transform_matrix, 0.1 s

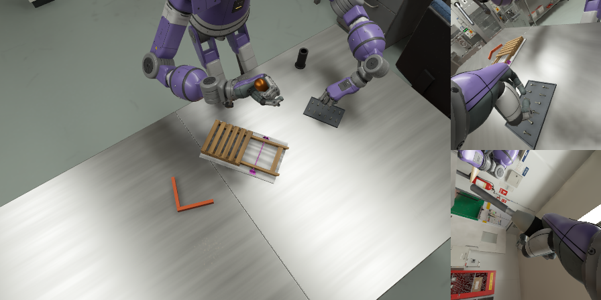R 521 -182 336, 99 12 6, -13 91 40, 0, tips 35 62 104, 20 36 70, 5 35 69, -9 32 64. L 488 135 51, -6 -7 -100, 25 96 -8, 5, tips 17 -33 106, 18 -62 108, 6 -43 74, -10 -40 66. Base. Camera 899 -590 1100, -39 22 -89, 55 84 -3
right matrix: 0.008 -0.133 0.991 0.521 0.407 0.906 0.118 -0.182 -0.913 0.403 0.061 0.336; gripper: 0.000; thumb: 0.035 0.062 0.104; index: 0.020 0.036 0.070; middle: 0.005 0.035 0.069; ring: -0.009 0.032 0.064
left matrix: -0.966 0.252 -0.055 0.488 0.255 0.965 -0.065 0.135 0.037 -0.077 -0.996 0.051; gripper: 0.005; thumb: 0.017 -0.033 0.106; index: 0.018 -0.062 0.108; middle: 0.006 -0.043 0.074; ring: -0.010 -0.040 0.066
base: 0.000 0.000 0.000

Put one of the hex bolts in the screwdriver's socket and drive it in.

right matrix: -0.022 -0.224 0.974 0.532 0.478 0.854 0.207 -0.219 -0.878 0.470 0.088 0.359; thumb: 0.034 0.064 0.102; index: 0.021 0.047 0.058; middle: 0.005 0.046 0.058; ring: -0.009 0.043 0.051
left matrix: -0.952 0.302 -0.055 0.490 0.305 0.951 -0.055 0.131 0.036 -0.069 -0.997 0.027; index: 0.018 -0.061 0.108; middle: 0.006 -0.043 0.073
